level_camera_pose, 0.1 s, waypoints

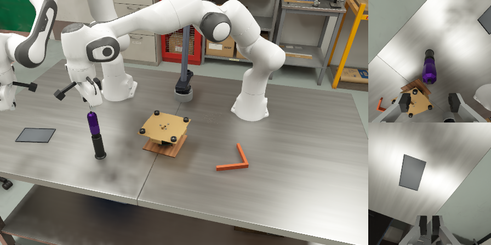R -666 667 983, 0 100 0, 28 0 -96, 8. L -350 623 937, 0 100 -1, -60 0 80, 58. Camera 1653, 0 61 80, 100 -1 0
R333667496500600500528500404008 L413656484500600499440500580058

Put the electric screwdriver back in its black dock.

R333667496500600500528500404009 L413652484501600500441501581058
